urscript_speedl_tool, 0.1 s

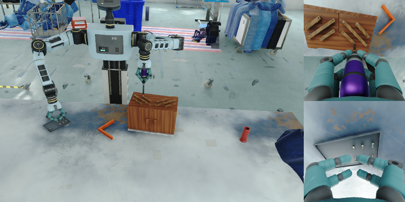R -580 1044 1276, 16 97 -21, 80 0 60, 10, tips 19 -13 109, 19 13 109, -19 13 109, -19 -13 109. L -17 735 1348, 0 100 1, -100 0 1, 9, tips 18 13 130, 19 -13 130, -19 -6 129, -19 6 130. Base. Camera 1832, 3 56 83, 100 -5 0

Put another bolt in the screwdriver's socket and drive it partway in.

speedl(in_tool([0.000, 0.000, 0.000, 0.00, 0.00, 0.00]), a=5) # right
rq_move(232) # right
set_thumb([0.000, 0.000, 0.000]) # right
set_index([0.000, 0.000, 0.000]) # right
set_middle([0.000, 0.000, 0.000]) # right
set_ring([0.000, 0.000, 0.000]) # right
speedl(in_tool([0.002, 0.004, -0.018, 0.00, 0.00, 0.00]), a=5) # left
rq_move(255) # left
set_thumb([0.000, 0.000, 0.000]) # left
set_index([0.000, 0.000, 0.000]) # left
set_middle([0.000, 0.000, 0.000]) # left
set_ring([0.000, 0.000, 0.000]) # left
set_base([0.000, 0.000, 0.00])
